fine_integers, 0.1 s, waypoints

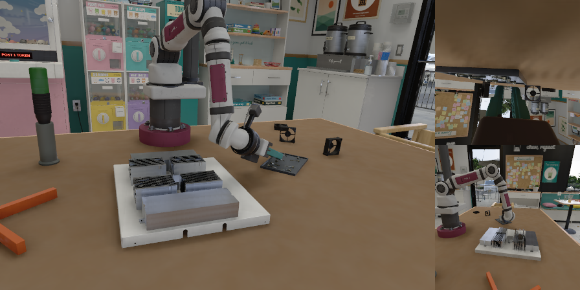R 310 227 28, -31 86 -41, -94 -34 0, 12. Camera 949 -277 298, -85 43 -30, 43 90 5
30972,22725,2755,-18178,12670,11734,1198

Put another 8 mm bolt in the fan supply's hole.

31023,22810,2139,-17931,12864,11639,1198
